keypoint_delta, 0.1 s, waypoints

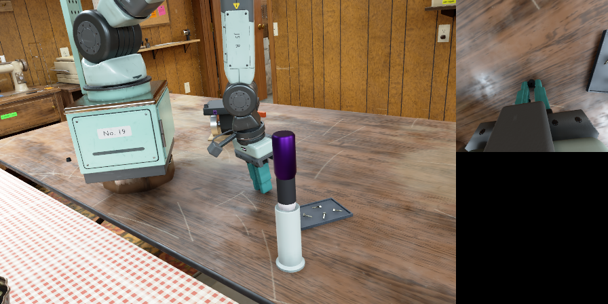R 40 392 815, 14 99 9, 54 0 -84, 15. Camera 408, -4 35 94, 99 10 0

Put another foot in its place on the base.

R518496509470504478466504486
